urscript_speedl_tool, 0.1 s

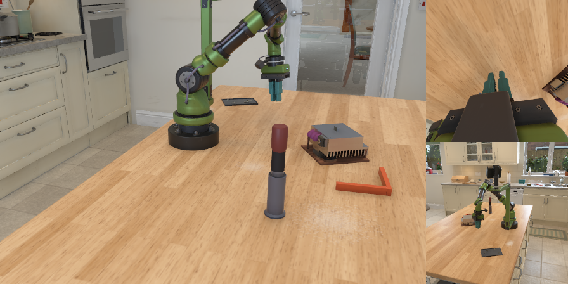R 236 392 1458, 7 99 -11, 81 -12 -58, 11. Camera 485, 0 36 93, 100 0 0

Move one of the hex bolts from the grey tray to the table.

speedl(in_tool([0.095, -0.105, -0.011, -0.07, 0.02, -0.96]), a=5)
rq_move(225)
